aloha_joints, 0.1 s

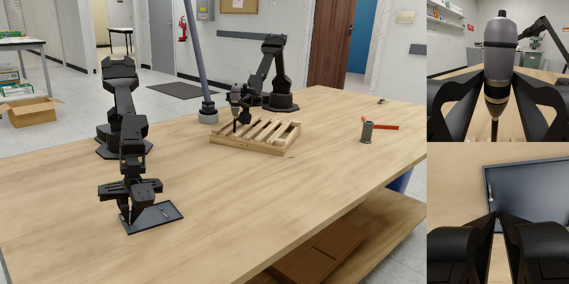R joints -21 38 72 -7 69 -8, 532 -681 18, -3 -12 -99, 19 97 -12, 6. L joints 67 31 98 1 -43 -1, 314 -120 186, 40 -91 8, -92 -40 1, 35. Camera 1199 -961 512, -71 59 -37, 64 77 0
[1.169, 0.535, 1.706, 0.018, -0.753, -0.009, 0.53, -0.373, 0.672, 1.259, -0.129, 1.203, -0.134, 0.09]

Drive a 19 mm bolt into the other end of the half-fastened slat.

[1.169, 0.543, 1.706, 0.018, -0.762, -0.009, 0.38, -0.378, 0.668, 1.258, -0.080, 1.213, -0.159, 0.05]
